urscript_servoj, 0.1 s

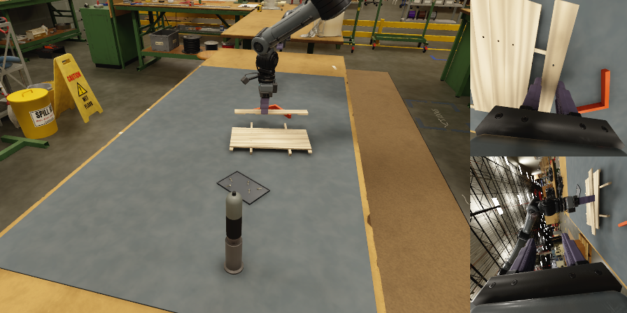R joints 33 43 -69 81 -25 51 -62, 432 -58 300, 0 100 0, 0 0 -100, 52. L joints 52 33 -90 66 -57 -20 -52, 465 248 86, 0 0 -100, 18 -98 0, 30. Torso joints 628. Base. Camera 380 1463 626, 14 -83 -54, -99 -17 1
servoj([0.5749, 0.7446, -1.2029, 1.4179, -0.4314, 0.8853, -1.0799]) # right
rq_move(115) # right
servoj([0.9069, 0.5712, -1.5715, 1.1590, -0.9894, -0.3446, -0.9082]) # left
rq_move(172) # left
set_torso([0.628])
set_base([0.000, 0.000, 0.0000])

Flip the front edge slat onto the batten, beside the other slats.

servoj([0.9062, 0.5720, -1.5712, 1.1609, -0.9888, -0.3445, -0.9079]) # left
rq_move(181) # left
set_base([-0.009, 0.061, -0.0100])
